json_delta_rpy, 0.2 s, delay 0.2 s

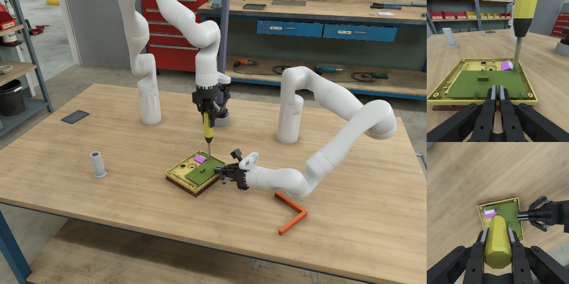R 346 47 213, -1 2 -100, 61 79 1, 30. L 424 112 50, -40 -86 -30, -91 42 -1, 4. Camera 1350 345 812, -80 -22 -55, -26 96 -1

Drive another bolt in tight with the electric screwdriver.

{"right": {"position": {"x": -0.1, "y": 0.0, "z": 3.6}, "grip": 0.25}, "left": {"grip": 0.07}}
